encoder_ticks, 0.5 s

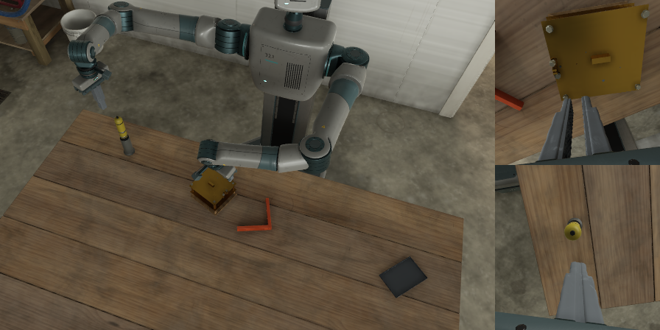R joints 105 88 -88 101 -86 106 -59, 442 -624 275, 0 0 -100, 95 -30 0, 0. L joints 89 -1 -97 82 107 -92 -120, 499 -97 128, -31 12 -94, -36 -93 0, 14. Torso joints 671. Base. Camera 1307 218 1468, -54 -16 -82, -32 95 2
3243,3047,1046,3197,1068,3257,1378,0,3061,2040,945,2978,3261,996,688,14,671,0,0,2048

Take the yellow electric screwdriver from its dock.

3234,3033,1054,3265,1092,3251,1400,64,3061,2040,945,2978,3261,996,688,14,671,0,0,2048
